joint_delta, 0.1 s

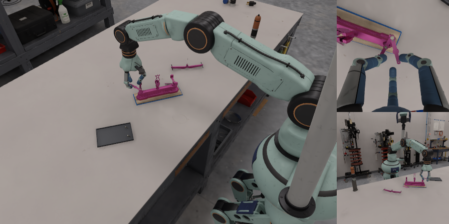R joints -3 59 45 0 66 -42, 664 36 87, 0 0 -100, 71 70 0, 32, tips 0 -24 147, 21 12 146, -20 12 146. Torso joints 253. Base. Camera -14 649 836, 42 -54 -73, -79 -61 -1

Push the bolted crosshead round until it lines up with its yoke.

R501500501500500499496i496496498m499500500 B500500500
